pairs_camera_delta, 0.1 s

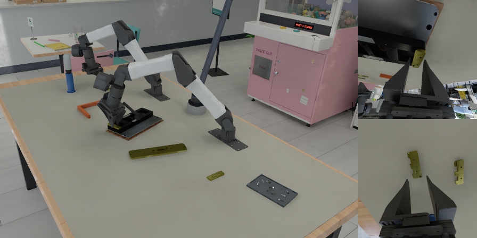R -478 -261 1970, 8 85 52, 63 36 -69, 42. L -283 22 1422, -35 70 63, -58 37 -73, 31. Camera 723, 3 -89 -45

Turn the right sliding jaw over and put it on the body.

R: position x=-1 y=+1 z=+1 rotation rx=+0.0 ry=+0.0 rz=+0.1 | L: position x=+0 y=-1 z=-1 rotation rx=+0.0 ry=+0.1 rz=-0.1
